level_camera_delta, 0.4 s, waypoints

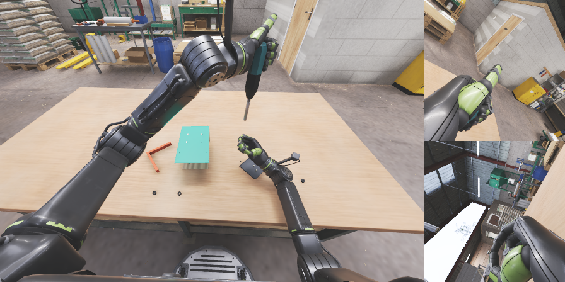R 101 423 387, -89 -44 -8, -8 -2 100, 0, tips 18 39 106, 20 51 108, 7 44 67, -10 42 60, -22 40 54. L 177 110 392, 99 13 5, 5 -2 -100, 0, tips 65 -96 80, 23 -35 66, 5 -34 70, -11 -34 72, -28 -40 76. Base. Head 2 47. Camera 1367, 0 73 68, 100 0 0

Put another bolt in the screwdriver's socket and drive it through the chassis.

R501500500499517499500t500501498i500498499m500500500r500500500l501499499 L500541504500494501500t500500500i500499495m500498494r500499495l500500498 B500500500
